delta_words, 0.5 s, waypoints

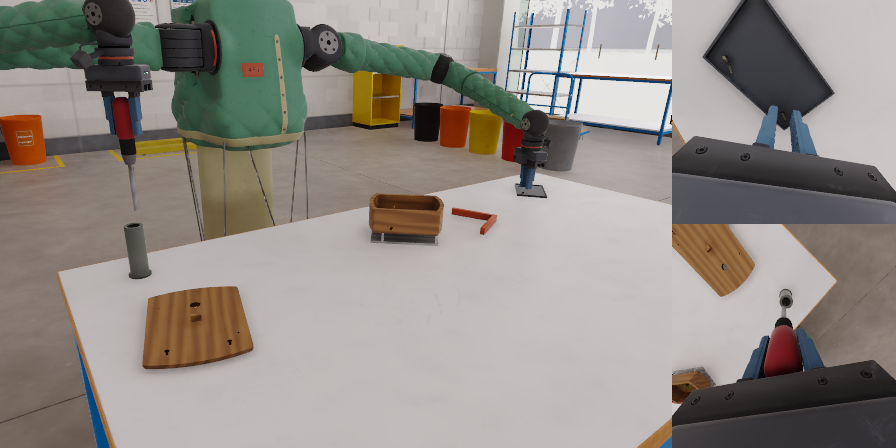R -417 159 980, 0 100 1, -100 0 10, 35. L 655 442 1620, 1 100 1, 32 0 -95, 19. Camera 477, 0 34 94, 100 -1 0

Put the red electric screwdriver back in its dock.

R left 9 down 14 near 5 tipaway 0 close 35 L near 1 tipaway 0
